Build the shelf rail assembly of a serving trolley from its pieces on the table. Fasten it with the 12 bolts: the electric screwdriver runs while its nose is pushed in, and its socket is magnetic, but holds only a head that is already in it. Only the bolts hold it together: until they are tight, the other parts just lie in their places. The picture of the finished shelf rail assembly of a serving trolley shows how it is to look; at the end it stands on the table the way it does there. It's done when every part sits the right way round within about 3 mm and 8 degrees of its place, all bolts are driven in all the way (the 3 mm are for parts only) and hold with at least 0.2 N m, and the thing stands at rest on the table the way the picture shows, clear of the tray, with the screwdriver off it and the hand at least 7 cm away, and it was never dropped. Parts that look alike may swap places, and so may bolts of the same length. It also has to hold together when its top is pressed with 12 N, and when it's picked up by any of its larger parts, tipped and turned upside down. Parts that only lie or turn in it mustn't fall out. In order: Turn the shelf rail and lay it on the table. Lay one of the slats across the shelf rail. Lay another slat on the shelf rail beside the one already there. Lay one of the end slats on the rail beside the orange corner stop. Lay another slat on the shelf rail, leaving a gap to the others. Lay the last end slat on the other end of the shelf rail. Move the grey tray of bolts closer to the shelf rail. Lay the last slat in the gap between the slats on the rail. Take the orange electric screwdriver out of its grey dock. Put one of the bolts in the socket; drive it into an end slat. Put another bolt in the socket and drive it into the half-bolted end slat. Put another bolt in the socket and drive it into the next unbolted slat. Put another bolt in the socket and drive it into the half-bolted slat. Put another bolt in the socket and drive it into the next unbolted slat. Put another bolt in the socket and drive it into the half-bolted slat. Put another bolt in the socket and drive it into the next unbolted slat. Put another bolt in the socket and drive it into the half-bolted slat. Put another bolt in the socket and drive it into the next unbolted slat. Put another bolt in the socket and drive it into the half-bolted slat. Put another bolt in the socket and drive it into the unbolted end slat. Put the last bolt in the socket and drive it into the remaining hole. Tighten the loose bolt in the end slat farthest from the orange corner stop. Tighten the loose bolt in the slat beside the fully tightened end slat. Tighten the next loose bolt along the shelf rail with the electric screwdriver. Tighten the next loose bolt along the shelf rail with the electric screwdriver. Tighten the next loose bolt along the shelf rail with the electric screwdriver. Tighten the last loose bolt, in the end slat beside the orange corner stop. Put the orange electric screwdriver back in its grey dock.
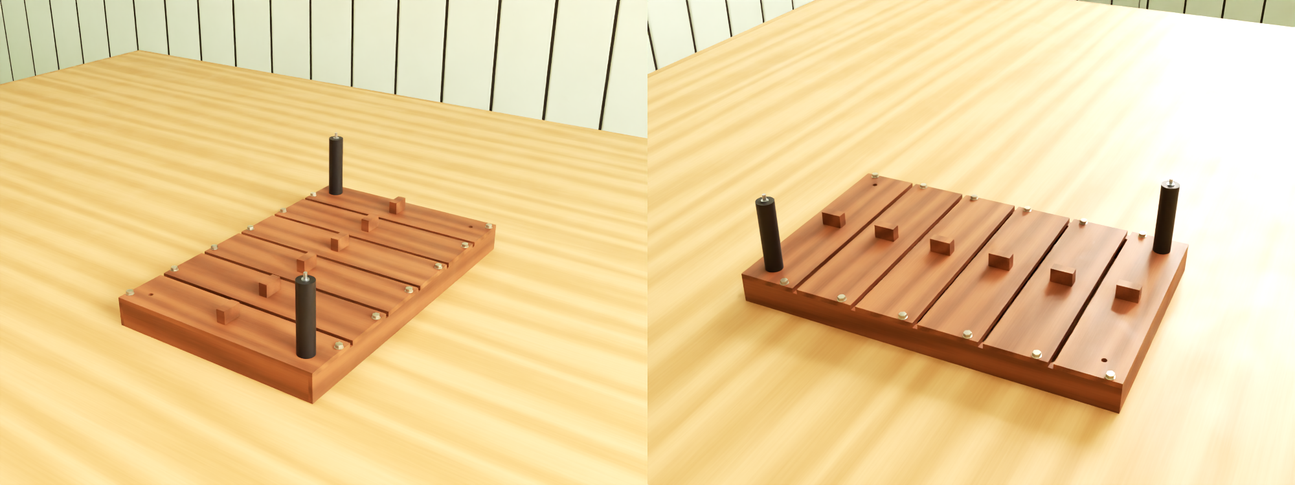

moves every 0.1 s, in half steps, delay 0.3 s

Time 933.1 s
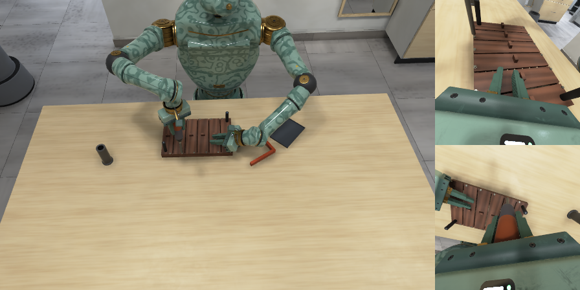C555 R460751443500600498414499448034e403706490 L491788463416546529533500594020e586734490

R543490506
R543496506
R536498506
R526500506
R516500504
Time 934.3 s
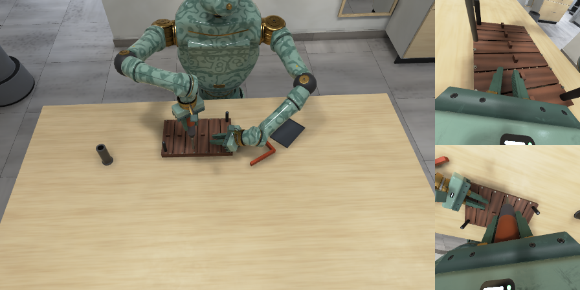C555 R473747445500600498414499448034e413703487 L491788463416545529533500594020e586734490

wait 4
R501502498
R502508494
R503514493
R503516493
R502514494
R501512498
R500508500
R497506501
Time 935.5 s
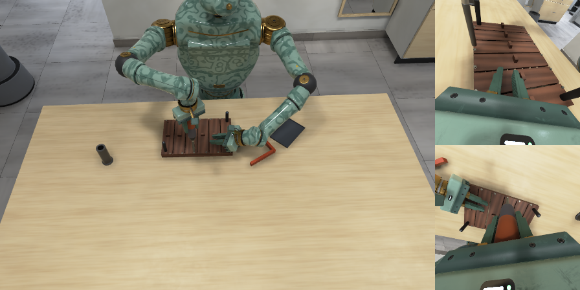C555 R473750444500600498414499448034e413705486 L491788463416545529533500594020e586734490

R497504501
R499508502
R499510502
R500512500
hold
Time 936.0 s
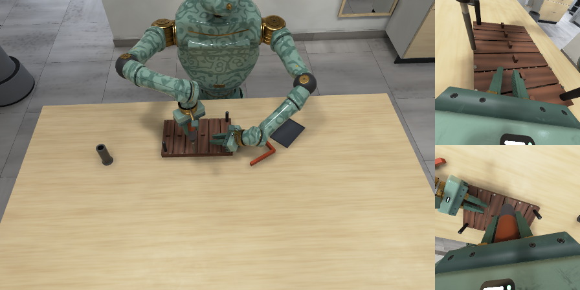C555 R473752444500600498414499448034e413706486 L491788463416546529533500594020e586734490

R500510500
R501512498
R498514499
R502516501
R503516499
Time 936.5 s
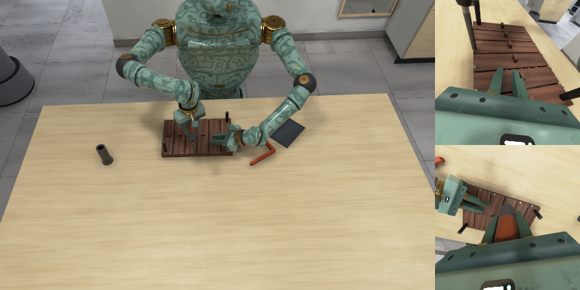C555 R473753444500600498414499448034e413707486 L491788463416546529533500594020e586734490

hold
hold
R502518501
hold
hold
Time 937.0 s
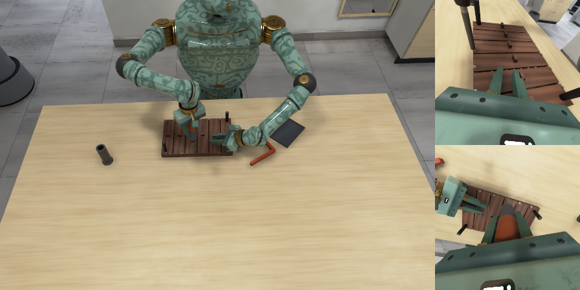C555 R473753444499600497414497448034e413707486 L491788463416546529533500594020e586734490

hold
hold
hold
R497520503
hold
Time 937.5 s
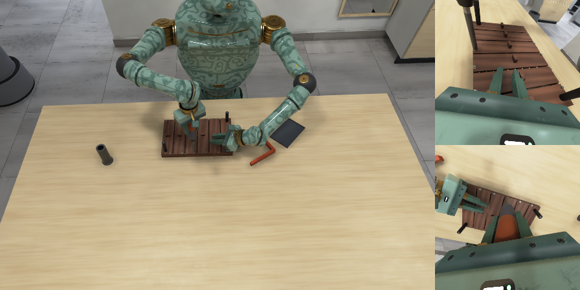C555 R474753444500600499414499448034e413707486 L491788463416546529533500594020e586734490

hold
hold
hold
hold
hold
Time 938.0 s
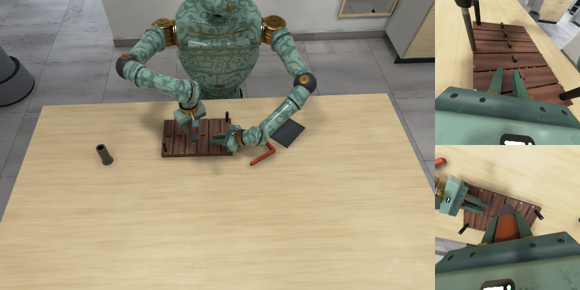C555 R474753444500600496414498448034e413707486 L491788463416545529533500595020e586734490

hold
hold
hold
hold
hold
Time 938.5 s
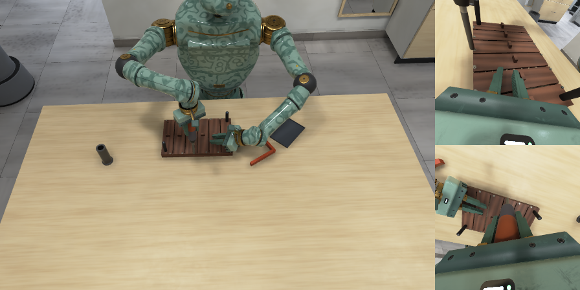C555 R473754444498600496414497449034e413707486 L491788463416546529533500594020e586734490

hold
hold
hold
hold
R501520503
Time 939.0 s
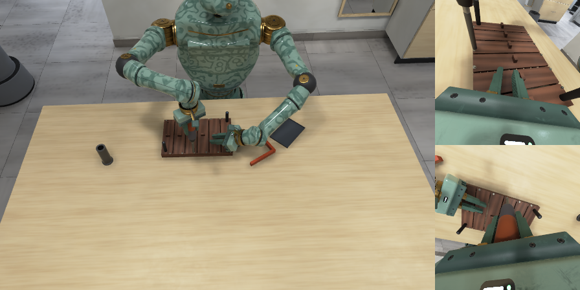C555 R473754445499600498414498448034e413707486 L491788463416546529533500594020e586734490

hold
hold
R497518503
R504516501 L501506498
R501514496
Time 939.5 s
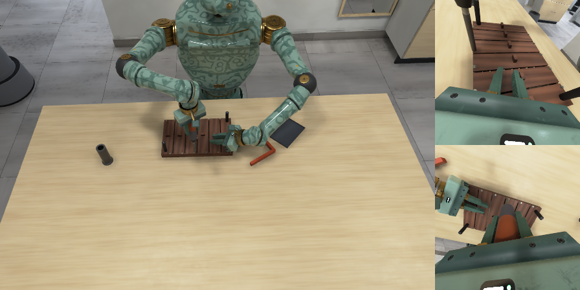C555 R474754444500600496414498448034e413707486 L491788463416546529533500594020e586734490

R496510499
R497506503 L500504500
R501504503 L502504501
R500500500
R498496499
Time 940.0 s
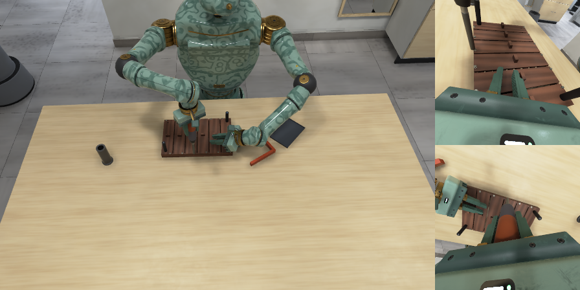C555 R473754444499600497414497448034e413707486 L491788463416546529533500594020e586734489

R499492502
R501488503
R501478503
R500474504
R500478506
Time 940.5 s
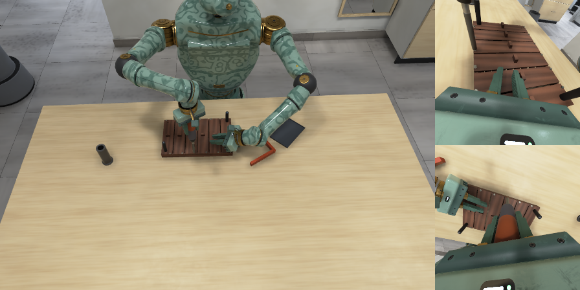C555 R473753444500600498414499448034e413706486 L491788463416546529533500594020e586734490

R497484507
R496490509
hold
hold
hold
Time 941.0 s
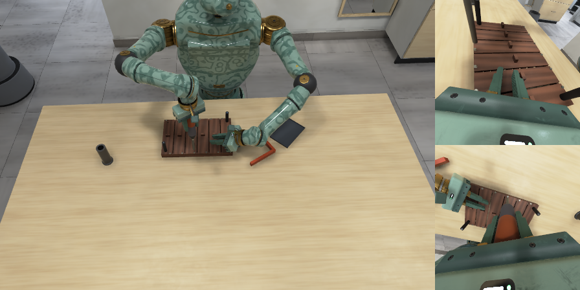C555 R473748445500600498414499448034e413703487 L491788463416546529533500594020e586734490

hold
hold
hold
hold
hold
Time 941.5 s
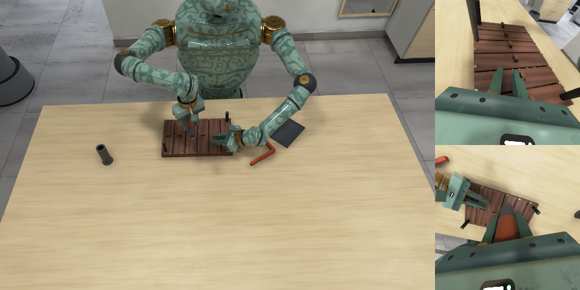C555 R473747446500600498414499448034e412703487 L491788463416546529533500594020e586734490

hold
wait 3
R501502498
R502508494
R501514492
R501516492
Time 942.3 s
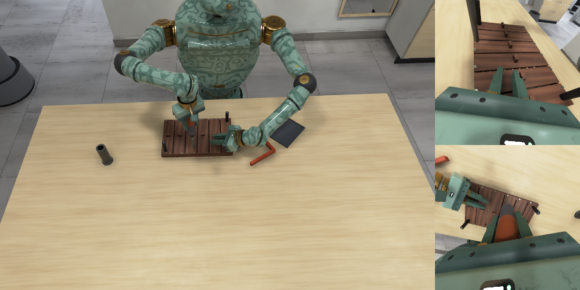C555 R473747446500600498414499448034e412703487 L491788463416546529533500594020e586734490

R501514496
R502512501
R499508502
R499506502
R500506500
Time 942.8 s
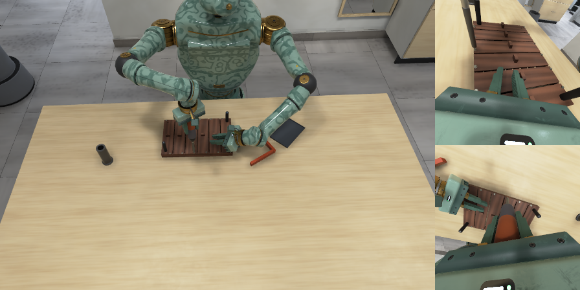C555 R473751444500600498414499448034e413705486 L491788463416546529533500594020e586734490

R500508500
R500510500
R500508500
hold
R500506500
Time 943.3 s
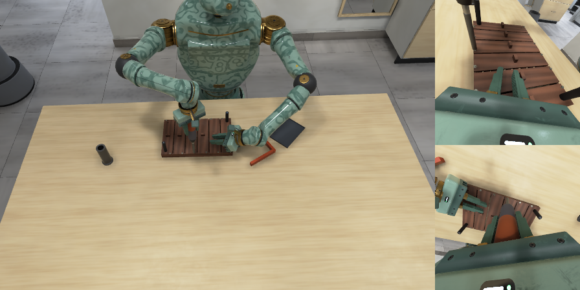C555 R473753444499600498414498448034e413706486 L491788463416546529533500594020e586734490

R500510500
R500512500
hold
R500510500
hold
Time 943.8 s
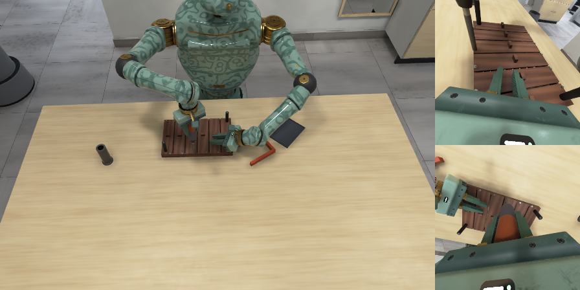C555 R473754444499600498414498448034e413707486 L491788463416546529533500594020e586734490

hold
R498510499
hold
hold
hold
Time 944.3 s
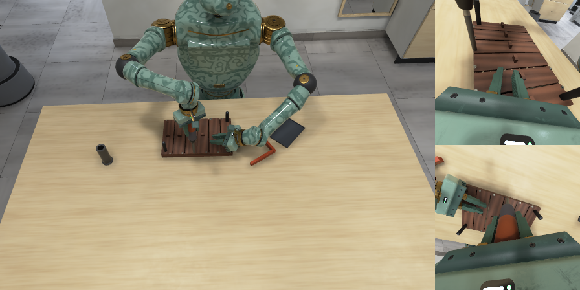C555 R473754444499600498415498448034e413707486 L491788463416546529533500594020e586734490

hold
R500512500
hold
hold
hold
hold
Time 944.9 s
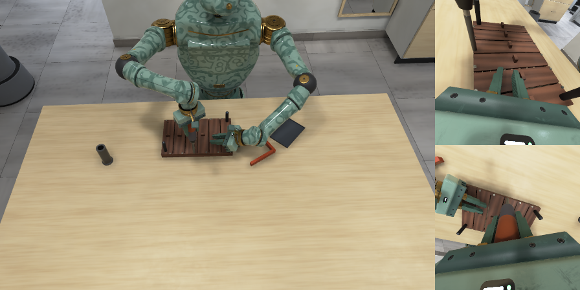C555 R473754444500600498414498448034e413707486 L491788463416546529533500594020e586734490

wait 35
R498508499
R499506497
R499502497
R500500500
R500498500
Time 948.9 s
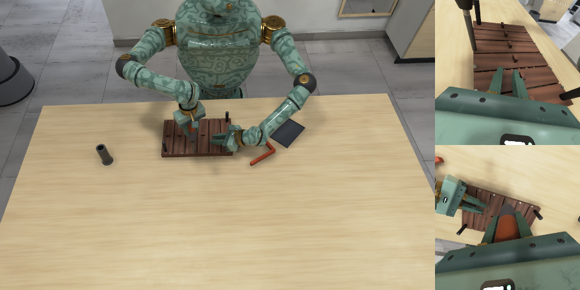C555 R473754444500600498414498448034e413707486 L491788463416546529533500594020e586734490

R500496500
R500494500
R500488500
R498480499
R501472498
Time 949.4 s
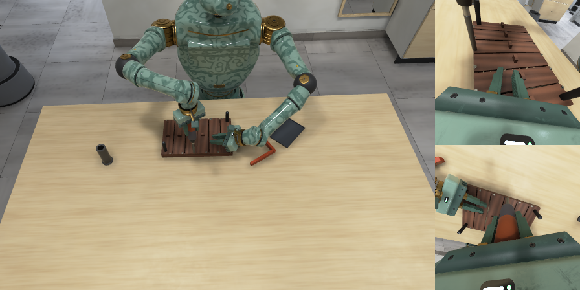C555 R473753444500600498414499448034e413706486 L491788463416546529533500594020e586734490

R507474503
R517476505
R531482508
R539490509
R541496510
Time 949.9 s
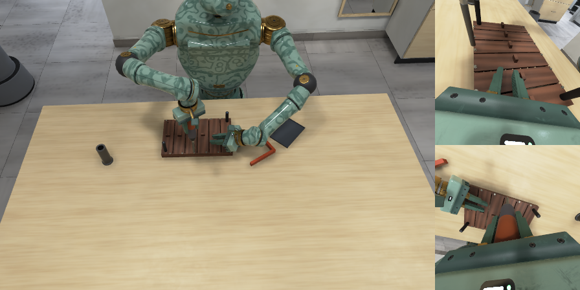C555 R474749444500600498414499448034e414704486 L491788463416546529533500594020e586734490

R536498508
R528498505
R520498504
hold
hold
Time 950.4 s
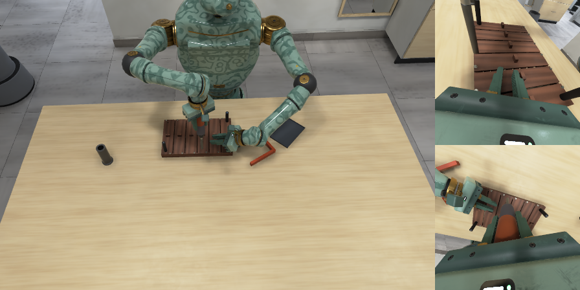C555 R483747445499600498414498448034e421702485 L491788463416546529533500594020e586734490

hold
hold
hold
hold
hold
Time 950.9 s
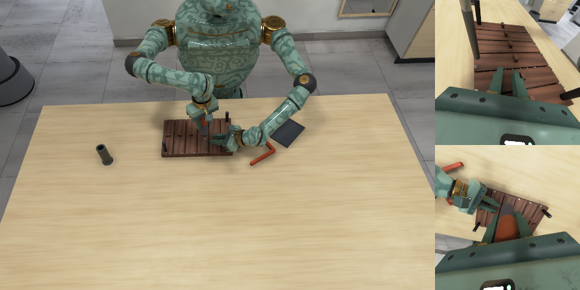C555 R485747446500600498414499448034e423702484 L491788463416546529533500594020e586734490

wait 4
R501500498
R501506496
R502512494
R503514493
R502514494
R502512501
R501510503e497516497
R500506500 Le499494497
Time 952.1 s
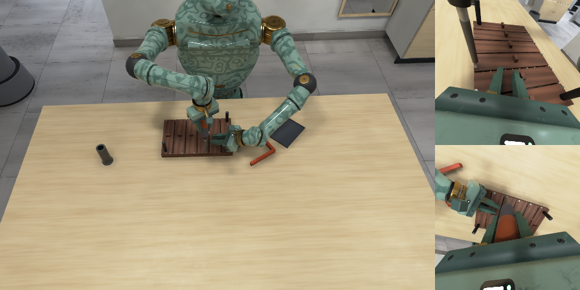C555 R486750444500600498414499448034e424704484 L491788463416546529533500594020e586734490

R501506498
R501506498
R500510500
R500510500
R500510500
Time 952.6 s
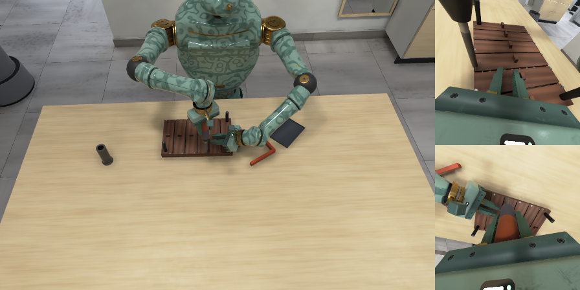C555 R486753444500600498414499448034e424706483 L491788463416546529533500594020e586733489

hold
R500508500
R500510500
R500510500
R500510500
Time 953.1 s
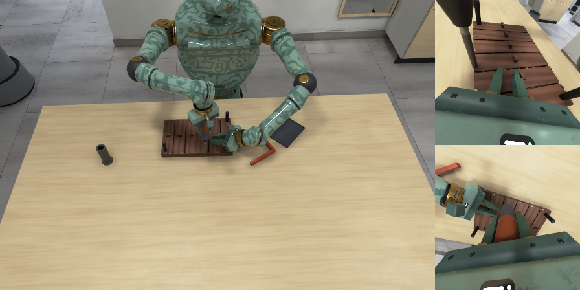C555 R486754444500600498414499448034e424707483 L491788463416546529533500594020e586733489

hold
R501510498
hold
R500510500
hold
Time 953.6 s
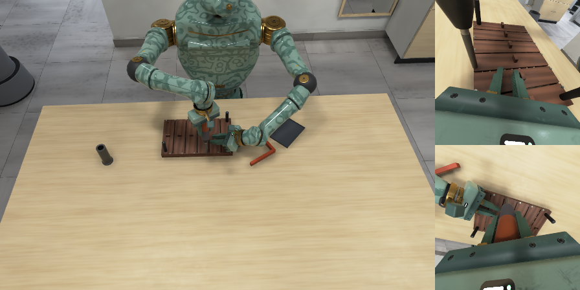C555 R486754444499600498414498448034e424707483 L491788463416546529533500594020e586733489

R500510500
hold
R500512500
hold
hold
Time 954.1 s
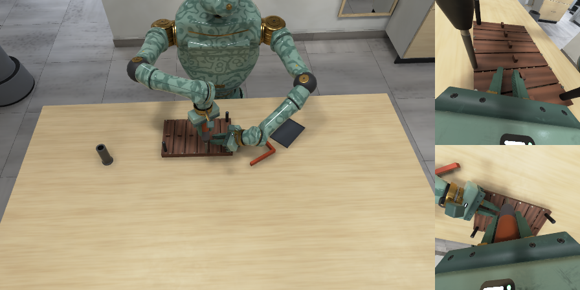C555 R486754444499600498414498448034e424708483 L491788463416546529533500594020e586733489

R500512500
hold
hold
hold
hold
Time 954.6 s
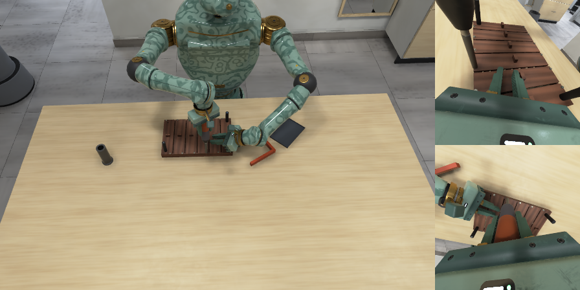C555 R486754444499600498414498448034e424708483 L491788463416546529533500594020e586733489

hold
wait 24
R498510499
R498508499
R498504499
R498500499
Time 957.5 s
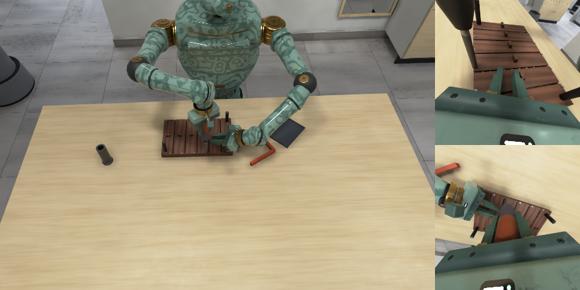C555 R486754444499600498414498448034e424708483 L491788463416546529533500594020e586733489

R498498499
R498498499
R500496500
R501490503
R501482503
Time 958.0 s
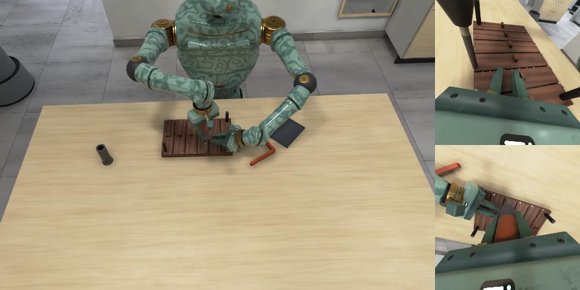C555 R486754444500600498414499448034e424707483 L491788463416546529533500594020e586733489

R501472503
R506472502
R513476501 L501502503
R523480502 L502498501
R536486508 L504492500
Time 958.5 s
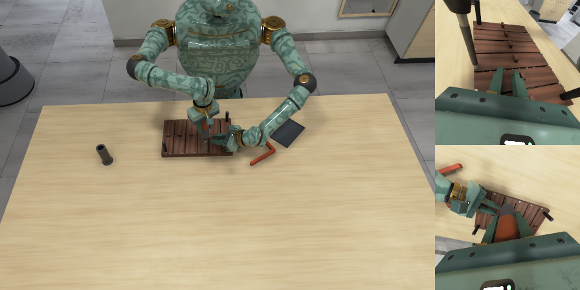C555 R486750444500600498414499448034e424705483 L491788463416546529533500594020e586733489

R541494510 L511480500499498497500
R541498512 L524468499499496497500
R532500511 L542466497498490493500
R523500507 L563474499499478487500
R514498503 L568486503497470481500
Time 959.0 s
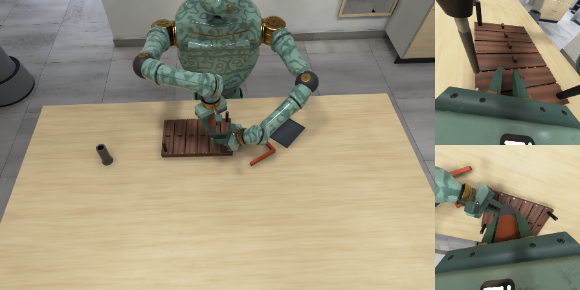C555 R494747445499600498414499448034e431702483 L493786463416547528532500595020e587731489

L557500508497470481500
L536512508497478486500
L513520505498488493500
L499522502
L494516500501498498500
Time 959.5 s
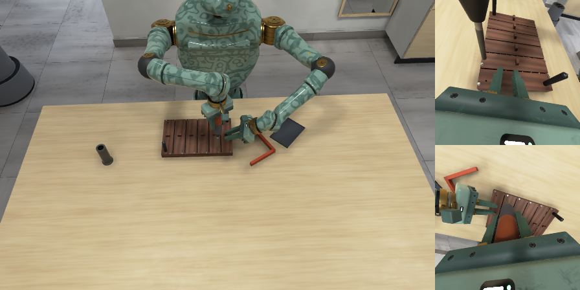C555 R499747446500600498414499448034e435703483 L507782463419558509511499599020e602720496

L496510500
L497502501
hold
hold
hold
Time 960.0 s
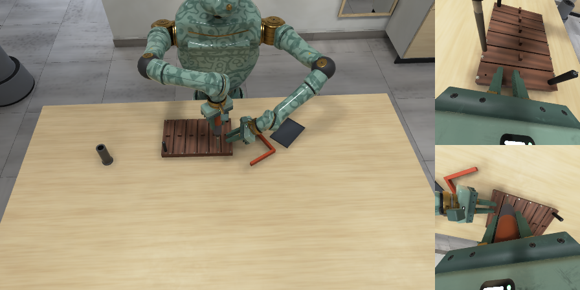C555 R499747446500600498414499448034e435703483 L507786463420560506506499600020e602720497

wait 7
R500498500
R501502498
R501508496
R502512494
R502514494
R501512496
R500510500
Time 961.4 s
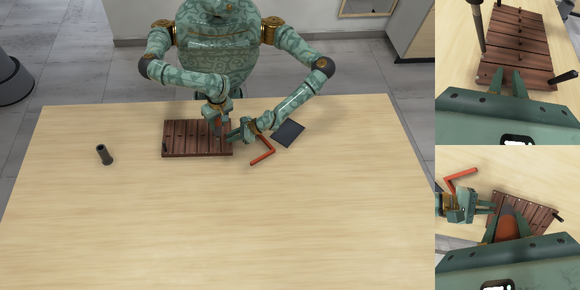C555 R499749446500600498414499448034e435703483 L507786463420560506506499600020e602720497

R499506502
R499504502
R499504502
R500506500
R500506500
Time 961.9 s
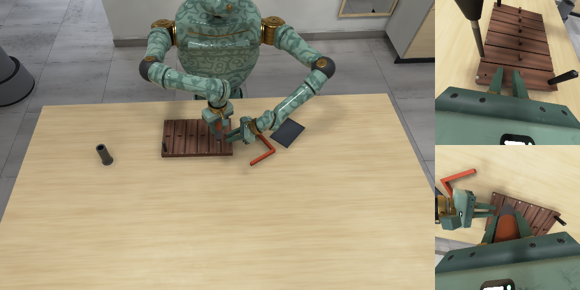C555 R499753445500600498414499448034e436706482 L507786463420560506506499600020e602720497

R500508500 L500500500
hold
R500508500
R500510500
R500510500
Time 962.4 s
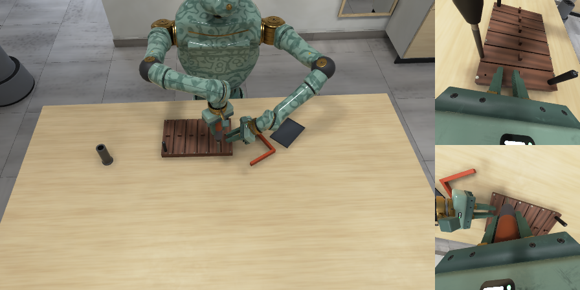C555 R499754444500600498414499448034e436706482 L507786463420560506506499600020e602720497

R500510500
hold
hold
R499508502
hold
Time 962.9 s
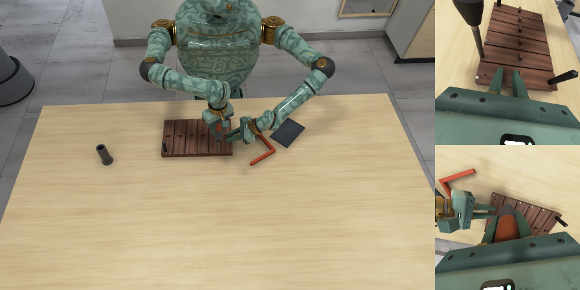C555 R499754444500600498414499448034e436707482 L507786463420560506506499600020e602720497

hold
R500510500
hold
hold
hold
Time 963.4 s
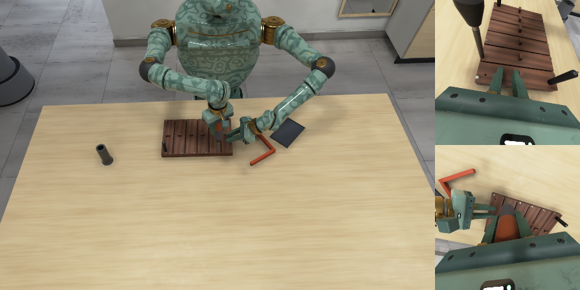C555 R499754445500600498414499448034e436707482 L507786463420560506506499600020e602720497

R498510499
hold
hold
hold
hold
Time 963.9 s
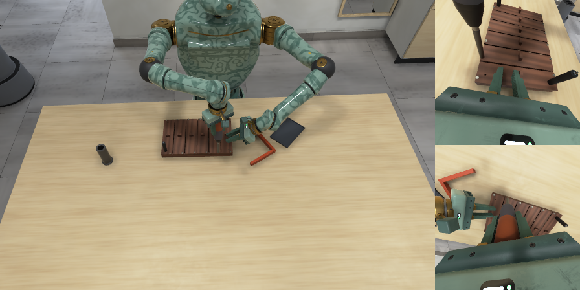C555 R499754445500600498414499448034e436707482 L507786463420560506506499600020e602720497

hold
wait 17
L500502500
R501508498 L499504502
R501506498 L499506502
R501504498 L499506502
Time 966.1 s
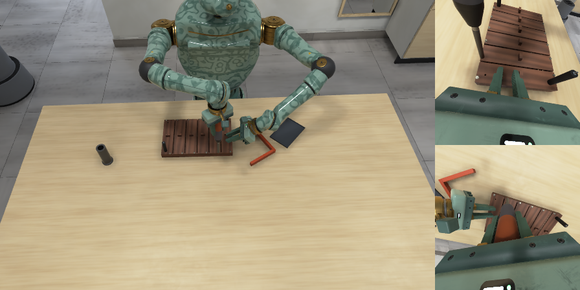C555 R499754445500600498414499448034e436707482 L507786463420560506506499600020e602720497

R498502499 L499508502
R497500501 L499508502
R499496502 L499508502
R500494500 L499506502
R502490501
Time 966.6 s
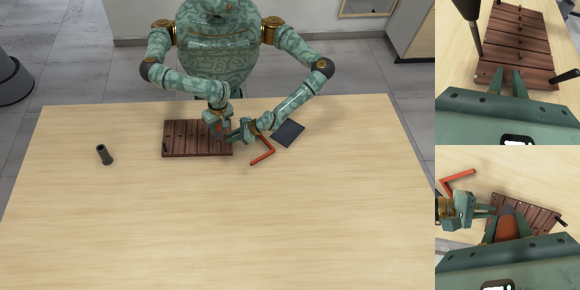C555 R499754444500600498414499448034e436707482 L507788463420560506506499600020e602721497

R500484500
R500476500
R501474503 L499506502
R507474505 L500506500
R515478506 L502504501
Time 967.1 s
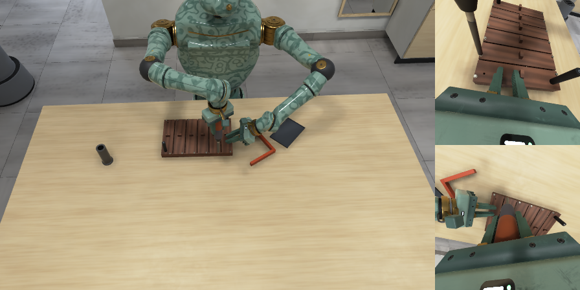C555 R499752444500600498414499448034e436706482 L507789463420560506506499600020e602721497

R529484507 L504498501e498490499
R539492509 L504490501
R541496510 L510476502
R537498510 L515464506499502497500
R528496507 L516464519498510495500
